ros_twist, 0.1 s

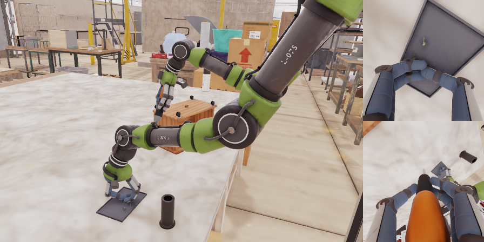R 647 -16 252, -1 46 -89, -82 50 27, 19, tips 0 -18 145, 12 20 146, -12 17 147. L 586 253 3, -17 -12 -98, 82 53 -21, 0, tips 0 4 127, 12 -4 129, -12 -5 130. Base. Camera 69 776 565, 48 -80 -35, -85 -53 4

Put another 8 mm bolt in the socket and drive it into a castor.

right_twist: {linear: {x: 0.000, y: 0.000, z: 0.000}, angular: {x: 0.00, y: 0.00, z: 0.00}}
right_gripper: {position: 0.005}
right_thumb: {thumb_x: 0.000, thumb_y: 0.000, thumb_z: 0.000}
right_index: {index_x: 0.000, index_y: 0.000, index_z: 0.000}
right_middle: {middle_x: 0.000, middle_y: 0.000, middle_z: 0.000}
left_twist: {linear: {x: 0.000, y: -0.002, z: 0.036}, angular: {x: 0.00, y: 0.00, z: 0.00}}
left_gripper: {position: 0.000}
left_thumb: {thumb_x: 0.000, thumb_y: 0.000, thumb_z: 0.000}
left_index: {index_x: 0.000, index_y: 0.000, index_z: 0.000}
left_middle: {middle_x: 0.000, middle_y: 0.005, middle_z: 0.010}
cmd_vel: {linear: {x: 0.000, y: 0.000}, angular: {z: 0.00}}
